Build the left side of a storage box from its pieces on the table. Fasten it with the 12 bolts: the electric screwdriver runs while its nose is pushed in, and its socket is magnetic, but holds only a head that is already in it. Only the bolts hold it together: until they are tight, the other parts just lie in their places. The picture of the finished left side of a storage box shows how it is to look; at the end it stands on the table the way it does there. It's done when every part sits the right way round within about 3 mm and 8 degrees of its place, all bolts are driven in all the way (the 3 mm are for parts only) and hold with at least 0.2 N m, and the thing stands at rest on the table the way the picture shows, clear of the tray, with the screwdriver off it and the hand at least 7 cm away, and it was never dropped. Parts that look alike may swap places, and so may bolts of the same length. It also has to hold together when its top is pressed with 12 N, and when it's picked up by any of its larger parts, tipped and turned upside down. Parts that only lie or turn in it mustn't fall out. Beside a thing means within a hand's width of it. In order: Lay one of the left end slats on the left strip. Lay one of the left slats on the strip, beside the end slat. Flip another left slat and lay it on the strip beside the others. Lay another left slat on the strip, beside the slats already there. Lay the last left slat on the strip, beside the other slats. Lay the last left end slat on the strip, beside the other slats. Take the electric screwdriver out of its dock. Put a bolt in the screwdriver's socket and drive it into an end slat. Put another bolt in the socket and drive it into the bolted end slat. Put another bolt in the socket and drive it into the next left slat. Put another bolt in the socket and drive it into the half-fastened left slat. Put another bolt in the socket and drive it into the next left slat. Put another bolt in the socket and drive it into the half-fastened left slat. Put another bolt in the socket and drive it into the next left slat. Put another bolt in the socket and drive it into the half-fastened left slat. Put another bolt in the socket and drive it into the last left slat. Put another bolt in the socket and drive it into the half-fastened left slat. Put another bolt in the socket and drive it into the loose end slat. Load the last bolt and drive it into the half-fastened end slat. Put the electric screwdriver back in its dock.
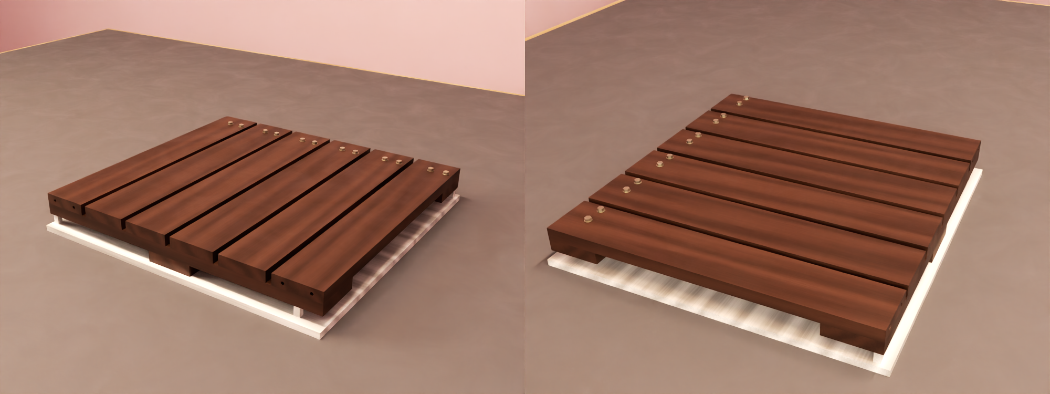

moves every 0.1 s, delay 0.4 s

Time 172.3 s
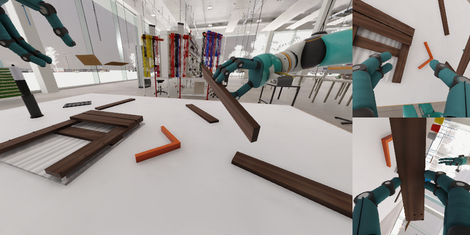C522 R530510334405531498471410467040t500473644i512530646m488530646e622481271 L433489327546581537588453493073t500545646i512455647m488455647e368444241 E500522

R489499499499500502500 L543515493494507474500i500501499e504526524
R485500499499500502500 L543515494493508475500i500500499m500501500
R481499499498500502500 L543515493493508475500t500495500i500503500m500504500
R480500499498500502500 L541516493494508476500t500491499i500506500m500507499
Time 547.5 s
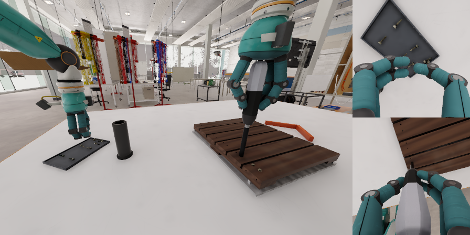C520 R542515311501600502600499506019t500482645i512518646m488518646e610451280 L423549337500600500457499590006t500512629i512489630m488489631e399449279 E496520

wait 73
R501510499 L500502501
R501508499 L500504501
R501505500 L498507500
R501502500 L497511499500501500500
R501495499t500526487i500479492m500479492 L496514498
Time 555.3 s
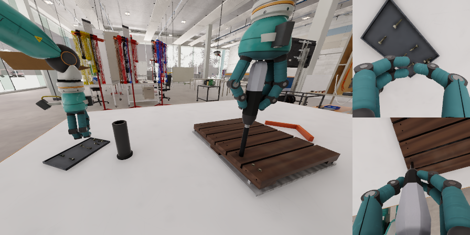C520 R542515311501600502600499506019t500482645i512518646m488518646e610451280 L423549337500600500457499590006t500512629i512489630m488489631e399449279 E496520

R501488499t500527486i500479491 L496516498
R500484500t500529485i500477490m500477490 L496515499
R500481500 L498513499
R500483500 L499511499
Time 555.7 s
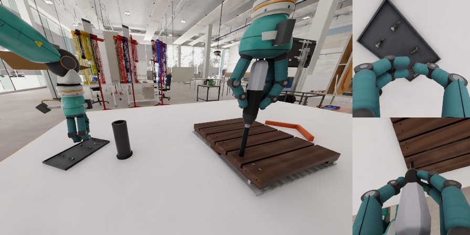C520 R542514311501600502600499506019t500482645i512518646m488518646e610451280 L422552336500600500458499591006t500512629i512489630m488489631e399451279 E496520

R500487500 L499508500
R500493500 L499506500
hold
L500503499
